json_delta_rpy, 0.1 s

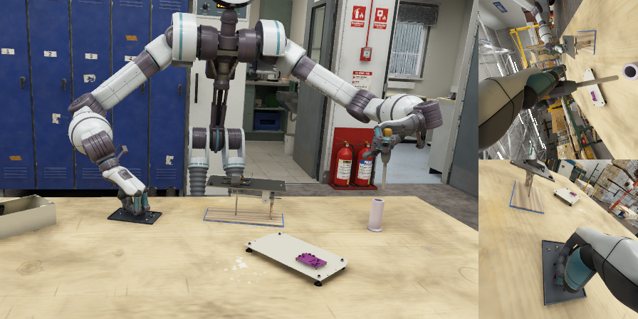R 626 -363 1, -8 9 -99, 72 70 0, 0, tips 24 49 133, 28 65 135, 9 55 83. L 824 384 275, 81 -43 -39, 44 89 -6, 0, tips 83 -118 98, 31 -54 101, 7 -50 85. Base. Camera 1966 -312 532, -95 20 -24, 19 98 6

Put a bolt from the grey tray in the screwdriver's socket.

{}
